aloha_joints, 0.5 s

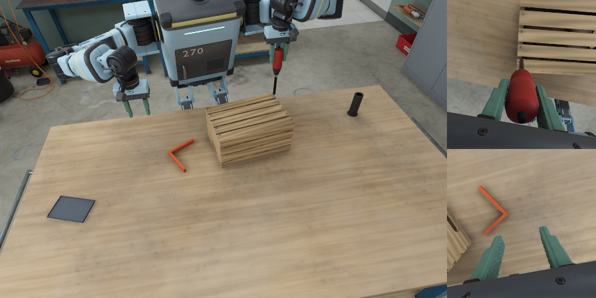R joints 111 66 -72 117 95 -104 60, 430 -329 271, 1 0 -100, -15 -99 0, 52. L joints 127 52 -75 121 110 -107 63, 391 227 351, 0 -1 -100, -15 -99 0, 37. Torso joints 429. Base. Camera 1310 -250 931, -66 17 -73, 30 95 -4
[2.218, 0.913, -1.314, 2.107, 1.922, -1.861, 1.105, 0.34, 1.935, 1.149, -1.255, 2.041, 1.660, -1.807, 1.052, 0.47, 0.429, 0.000, 0.000, 0.000]

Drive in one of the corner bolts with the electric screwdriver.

[2.279, 0.915, -1.357, 2.101, 1.950, -1.849, 1.099, 0.25, 1.986, 1.154, -1.293, 2.044, 1.680, -1.805, 1.055, 0.47, 0.422, 0.000, 0.000, 0.000]
